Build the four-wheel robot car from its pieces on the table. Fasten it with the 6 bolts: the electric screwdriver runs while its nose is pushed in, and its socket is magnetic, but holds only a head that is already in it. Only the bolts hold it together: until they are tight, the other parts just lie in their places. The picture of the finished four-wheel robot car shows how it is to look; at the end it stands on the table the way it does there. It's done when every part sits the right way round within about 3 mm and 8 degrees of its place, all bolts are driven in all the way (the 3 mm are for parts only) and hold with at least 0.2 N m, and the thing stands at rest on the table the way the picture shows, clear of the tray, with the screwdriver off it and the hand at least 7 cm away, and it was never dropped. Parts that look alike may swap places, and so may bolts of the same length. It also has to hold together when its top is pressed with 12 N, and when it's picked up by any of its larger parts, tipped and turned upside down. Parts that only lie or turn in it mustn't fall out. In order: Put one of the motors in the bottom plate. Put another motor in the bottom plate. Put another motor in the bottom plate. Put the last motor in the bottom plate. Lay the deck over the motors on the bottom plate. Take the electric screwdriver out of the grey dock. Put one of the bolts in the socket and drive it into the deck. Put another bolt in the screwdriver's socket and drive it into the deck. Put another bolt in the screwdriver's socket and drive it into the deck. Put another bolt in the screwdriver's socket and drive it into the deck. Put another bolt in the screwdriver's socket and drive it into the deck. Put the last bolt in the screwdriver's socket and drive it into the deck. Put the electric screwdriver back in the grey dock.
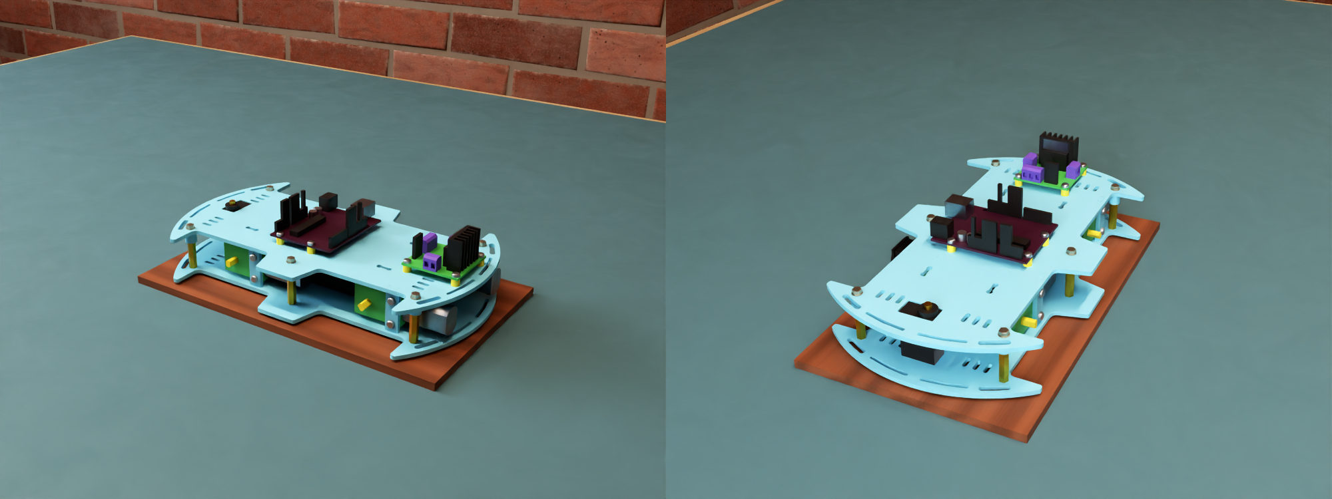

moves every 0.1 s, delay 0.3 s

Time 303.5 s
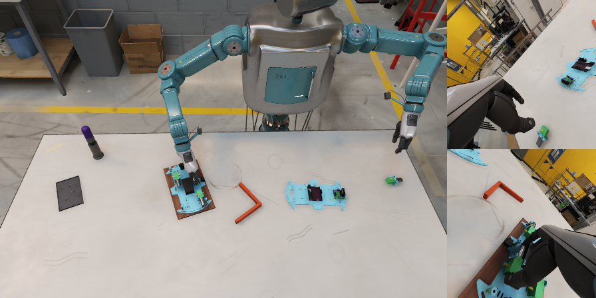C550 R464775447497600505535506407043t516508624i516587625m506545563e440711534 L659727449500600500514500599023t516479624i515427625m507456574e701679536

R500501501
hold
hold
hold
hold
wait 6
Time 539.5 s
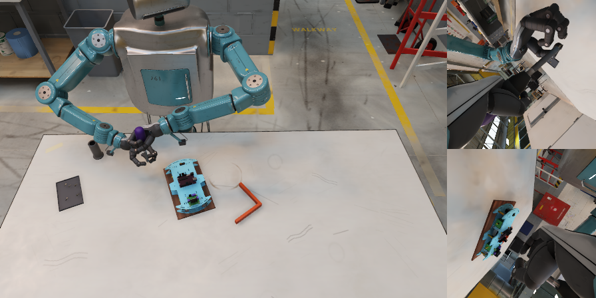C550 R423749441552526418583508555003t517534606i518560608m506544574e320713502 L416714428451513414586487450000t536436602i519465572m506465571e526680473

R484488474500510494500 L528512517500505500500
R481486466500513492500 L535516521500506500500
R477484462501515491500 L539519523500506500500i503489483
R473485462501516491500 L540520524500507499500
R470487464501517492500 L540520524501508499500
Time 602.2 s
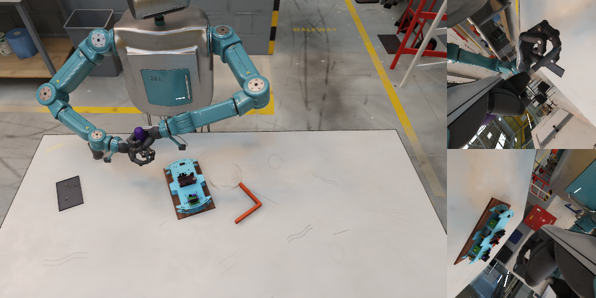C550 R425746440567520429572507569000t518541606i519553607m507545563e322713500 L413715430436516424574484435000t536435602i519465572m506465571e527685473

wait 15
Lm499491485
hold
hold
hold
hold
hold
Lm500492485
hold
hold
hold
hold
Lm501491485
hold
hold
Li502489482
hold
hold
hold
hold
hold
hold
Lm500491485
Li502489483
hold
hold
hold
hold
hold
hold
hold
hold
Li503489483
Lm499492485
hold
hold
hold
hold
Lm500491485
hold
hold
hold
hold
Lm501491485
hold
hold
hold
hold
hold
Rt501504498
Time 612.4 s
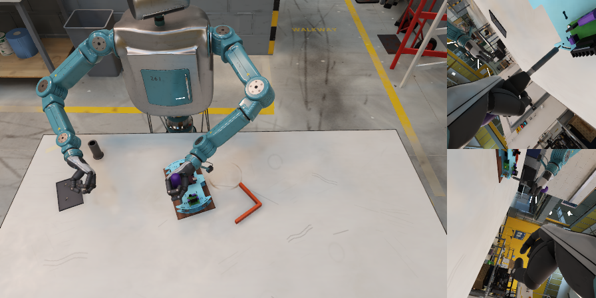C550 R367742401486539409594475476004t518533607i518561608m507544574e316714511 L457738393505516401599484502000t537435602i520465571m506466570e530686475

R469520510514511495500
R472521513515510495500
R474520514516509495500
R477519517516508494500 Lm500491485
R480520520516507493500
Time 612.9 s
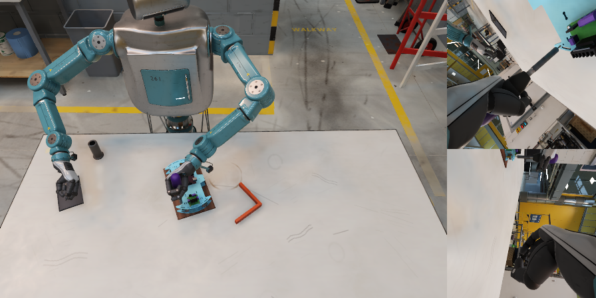C550 R349753403471561426583478449004t518533607i518561608m507544574e311706511 L457738394505516401599484502000t537435602i520465571m506466570e530686475

R484519524516506492500
R488518526517504491500
R493517528517503490500
R497515530516502490500
R503513532515500489500
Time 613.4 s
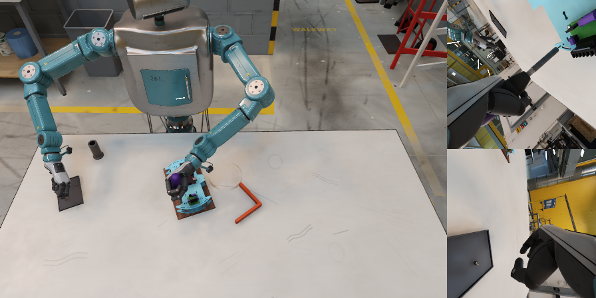C550 R337764413470582451573487433004t518533607i518561608m507544574e307695511 L457738394505516401599484502000t536435602i520465571m505466570e530686475

R508510532514499488500
R511507530513498488500
R511504525510498490500
R507501514506499494500
hold
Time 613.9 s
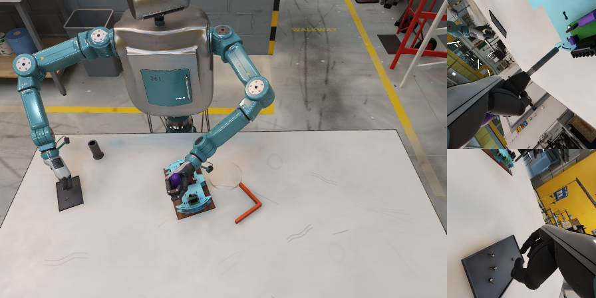C550 R336772430485596477570494429004t518533607i518561608m507544574e305688513 L457738394505516401599484502000t536435602i520465571m505466570e530686475

hold
hold
hold
hold
hold
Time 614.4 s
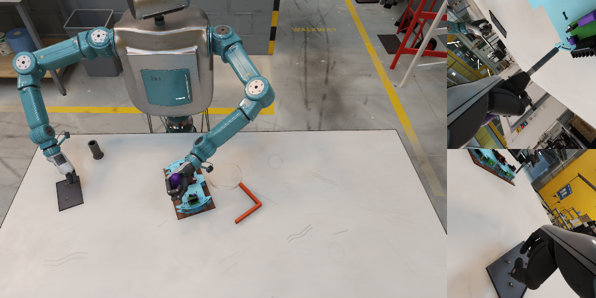C550 R339773437495599487570494429004t518533607i518561608m507544574e304688515 L457738394505516401599484502000t536435602i520465571m505466570e530686475

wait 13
Li503489483
hold
hold
hold
hold
hold
hold
hold
hold
Li502489483
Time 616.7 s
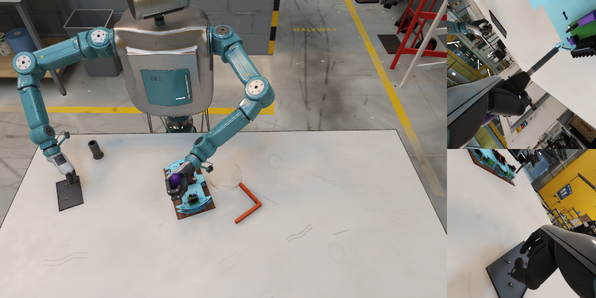C550 R339773437495599487570494429004t518533607i518561608m507544574e304688515 L457738394505516401599484502000t537435602i520465571m505466570e530686475

Lm500491486
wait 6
Lt497493496
hold
hold
hold
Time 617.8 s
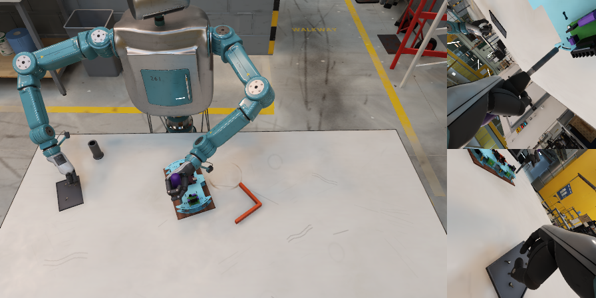C550 R339773437495599487570494429004t518533607i518561608m507544574e304688515 L457738394505516401599484502000t536435602i520465571m505466570e530686475

hold
hold
hold
hold
Lt497492495
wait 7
L500500499
L501502498500500501500
L501503499i503489483
L501504500
L500502500
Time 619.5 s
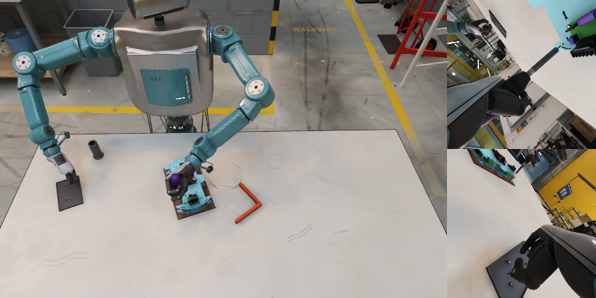C550 R339773437495599487570494429004t518533607i518561608m507544574e304688515 L457738393505516401599484502000t536435602i520465571m505466570e530686475

L499502500
L499501500501500500500
Lt498492495
L501500500
L501500499
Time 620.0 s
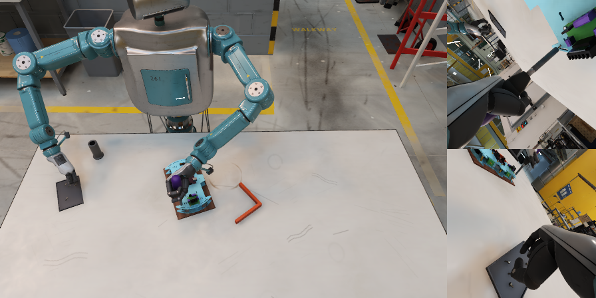C550 R339773437495599487570494429004t518533607i518561608m507544574e304688515 L457740393505516401599485502000t536435602i520465571m505466570e530689475

L501500500
L499500502
L498500501
L498500498
L500500498
L503499501
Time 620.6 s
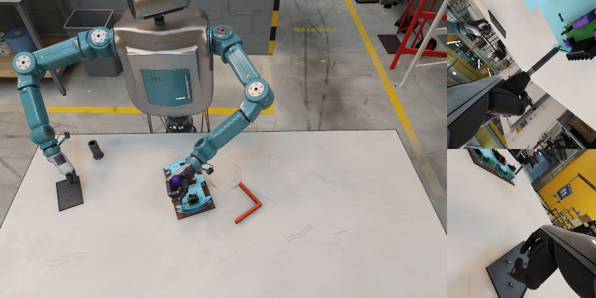C550 R339773437495599487570494429004t518533607i518561608m507544574e304688515 L457740393505516401599485502000t537435602i520465571m505466570e530689475

L502499502
L498500500
hold
L501500498
L503499499
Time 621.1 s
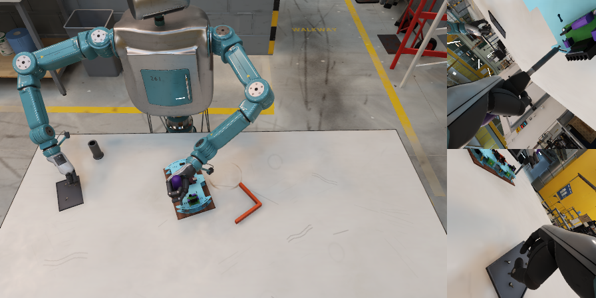C550 R339773437495599487570494429004t518533607i518561608m507544574e304688515 L457740393505516401599485502000t537435602i520465571m505466570e530689476

L501500501
L499500502
L499501501m501491486
hold
hold
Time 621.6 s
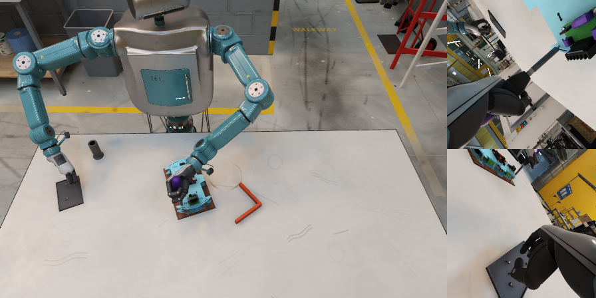C550 R339773437495599487570494429004t518533607i518561608m507544574e304688515 L457740393505516401599485502000t537435602i520465571m505466571e530689476

hold
Li502489483
Lm500491486
L500500500
L500502500
L500504500
L500504500
L500505500
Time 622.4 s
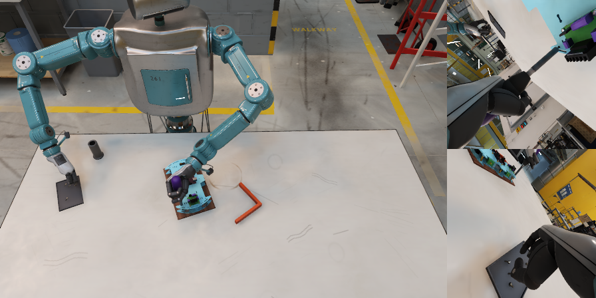C550 R339773437495599487570494429004t518533607i518561608m507544574e304688515 L457741393505516401599485502000t537435602i520465571m506466570e529690476

L500505500
Lt497493495
L500504501
L500505501
hold
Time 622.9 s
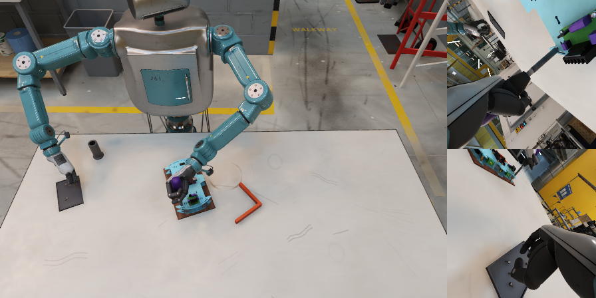C550 R339773437495599487570494429004t518533607i518561608m507544574e304688515 L457742393505517401599485502000t536435602i520465571m506466570e529690476

Lt498493496m500491486
R500500500 L500505501
hold
Lt498493496
L500505501
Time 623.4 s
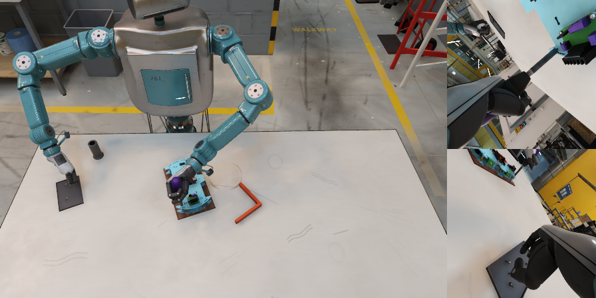C550 R339773437495599487570494429004t518533607i518561608m507544574e304688515 L457742393505517402599485502000t536434601i519465571m505466570e529691476

hold
L500505501
hold
L500506501
Lt497493496
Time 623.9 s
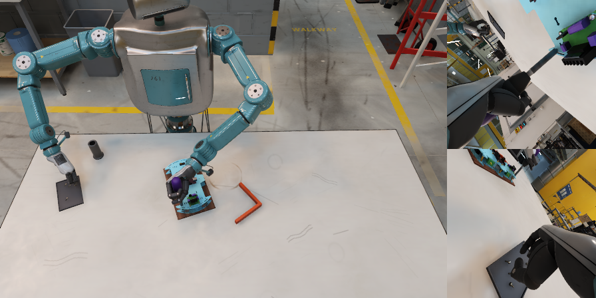C550 R339773437495599487570494429004t518533607i518561608m507544574e304688515 L457742393505517402599485502000t536435602i519465571m505466570e529691476

Li503489484
hold
hold
hold
L500506501
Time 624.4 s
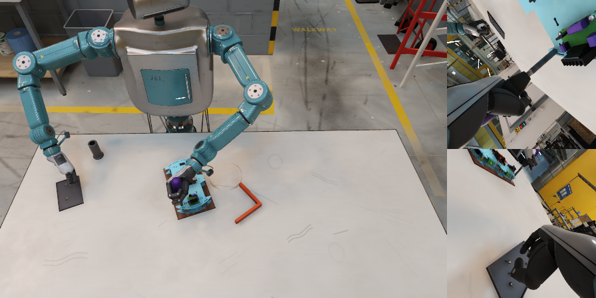C550 R339773437495599487570494429004t518533607i518561608m507544574e304688515 L457743393505517402599485502000t536435602i520465572m505466570e529691476

hold
L500505501
hold
L500505501
L500506501
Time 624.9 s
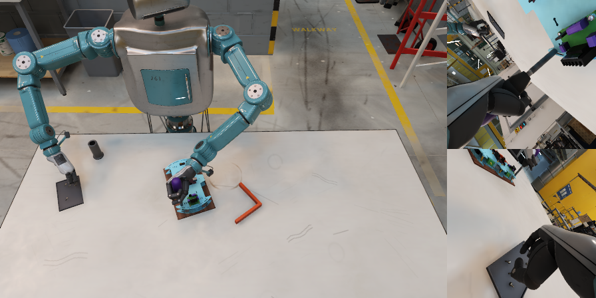C550 R339773437495599487570494429004t518533607i518561608m507544574e304688515 L457743393505517402599485502000t536435602i520465572m505466570e529691476

Lt498493496
hold
hold
hold
hold
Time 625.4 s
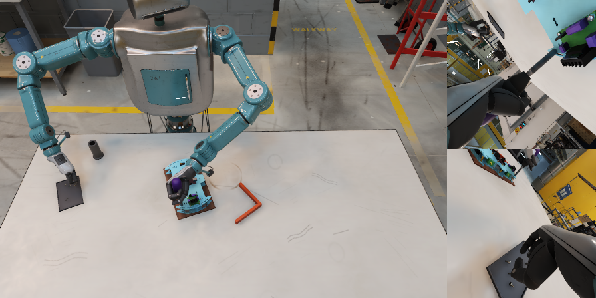C550 R339773437495599487570494429004t518533607i518561608m507544574e304688515 L457743393505517402599485502000t536435602i520465572m505466570e529691476

L500506501m501491486
hold
hold
hold
L500506502i502489483
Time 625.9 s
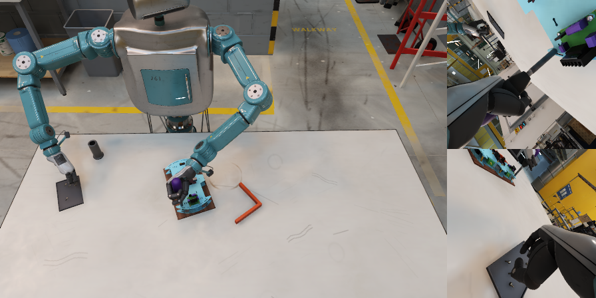C550 R339773437495599487570494429004t518533607i518561608m507544574e304688515 L457743393505517402599485502000t536435602i520465572m506466570e529691476

hold
hold
L500506501
hold
Lm500491486
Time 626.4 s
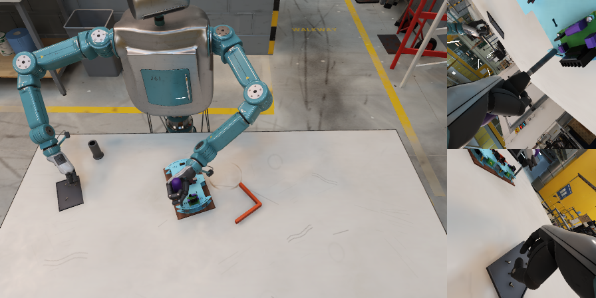C550 R339773437495599487570494429004t518533607i518561608m507544574e304688515 L457743393505517402599485502000t536435602i519465571m506466570e529692476

hold
hold
hold
hold
hold
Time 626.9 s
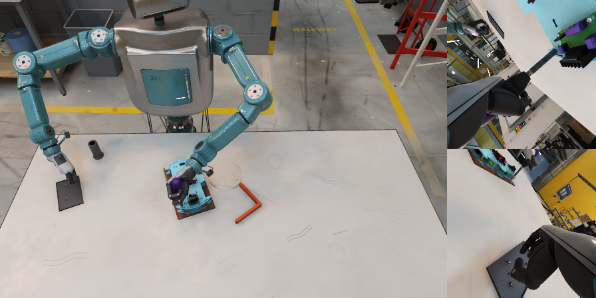C550 R339773437495599487570494429004t518533607i518561608m507544574e304688515 L457743393505517402599485502000t536435602i519465571m505466570e529692476

L500504501499499500500i503489483
L502502501499496500500
L501501501499496500500
L500500501
L500497501
L500494502
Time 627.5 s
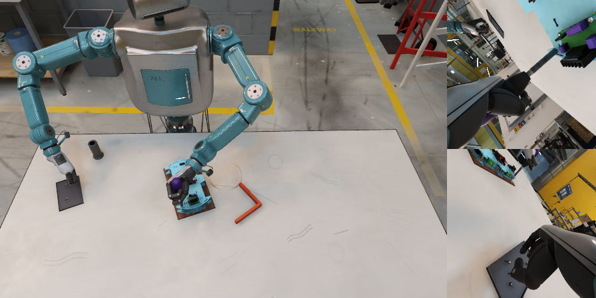C550 R339773437495599487570494429004t518533607i518561608m507544574e304688515 L457743393507517402599485504000t536435602i520465571m505466570e528691475

L500491501
L500490500
hold
L500499500t498493495
hold
